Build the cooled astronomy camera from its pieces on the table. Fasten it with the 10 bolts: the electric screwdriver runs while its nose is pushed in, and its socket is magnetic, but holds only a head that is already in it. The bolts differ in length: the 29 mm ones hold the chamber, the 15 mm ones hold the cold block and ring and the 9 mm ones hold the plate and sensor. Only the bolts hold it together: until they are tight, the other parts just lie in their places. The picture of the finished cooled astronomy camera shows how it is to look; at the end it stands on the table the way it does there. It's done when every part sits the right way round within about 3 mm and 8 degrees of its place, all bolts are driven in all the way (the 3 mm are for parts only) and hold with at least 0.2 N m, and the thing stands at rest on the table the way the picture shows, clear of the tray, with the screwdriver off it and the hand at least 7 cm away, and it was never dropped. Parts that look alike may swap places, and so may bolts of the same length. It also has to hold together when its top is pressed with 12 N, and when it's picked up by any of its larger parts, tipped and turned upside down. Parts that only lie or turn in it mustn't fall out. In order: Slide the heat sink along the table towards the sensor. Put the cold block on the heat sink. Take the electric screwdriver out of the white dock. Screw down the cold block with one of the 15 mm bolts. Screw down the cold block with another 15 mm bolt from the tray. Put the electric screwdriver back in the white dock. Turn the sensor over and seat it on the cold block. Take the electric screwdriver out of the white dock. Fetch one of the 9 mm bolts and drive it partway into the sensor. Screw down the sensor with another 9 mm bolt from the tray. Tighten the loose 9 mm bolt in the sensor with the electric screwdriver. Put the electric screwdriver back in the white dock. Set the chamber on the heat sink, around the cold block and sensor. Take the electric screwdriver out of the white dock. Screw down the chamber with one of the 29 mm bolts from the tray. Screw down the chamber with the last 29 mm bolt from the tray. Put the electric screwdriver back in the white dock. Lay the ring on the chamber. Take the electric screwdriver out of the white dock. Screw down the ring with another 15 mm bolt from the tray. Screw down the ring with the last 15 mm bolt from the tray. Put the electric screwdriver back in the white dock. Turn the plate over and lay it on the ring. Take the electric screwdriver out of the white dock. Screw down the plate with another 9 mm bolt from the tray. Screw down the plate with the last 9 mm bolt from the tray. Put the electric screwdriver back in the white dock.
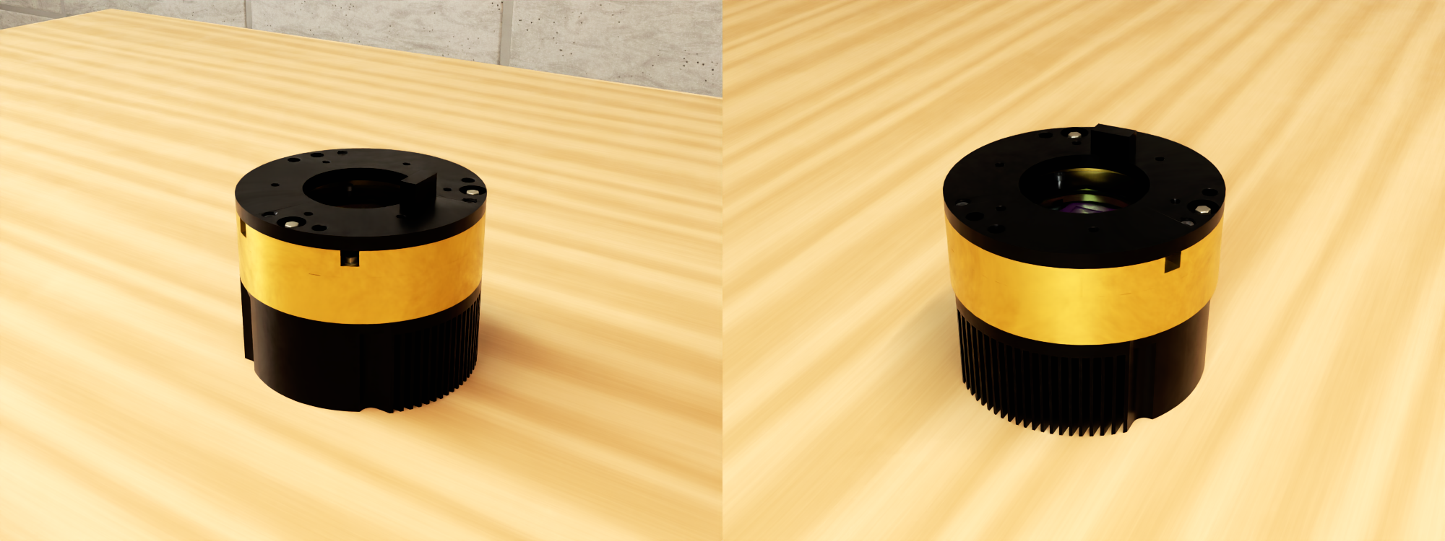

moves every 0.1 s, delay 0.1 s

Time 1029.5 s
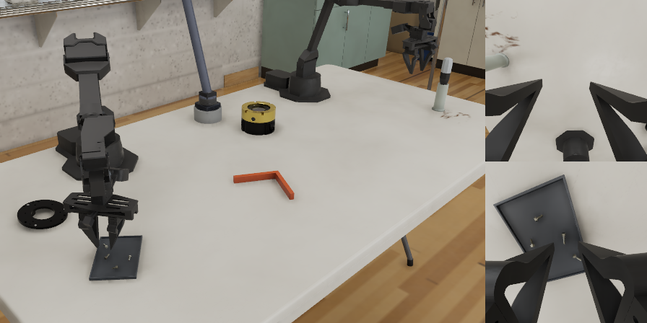C527 R429670479501600501403501525030 L652629683501600497424499435059

L539486563499486498500
L537485564499486498500
L535486566499486498500
L533487565499487498500
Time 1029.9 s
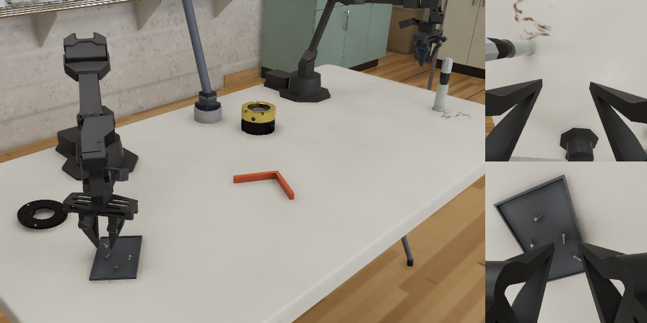C527 R429670479501600501403501525030 L665627702501600498435499424059

L532491557499488498500
L531497545499490498500
L531504527499492498500
L531509512499495498500
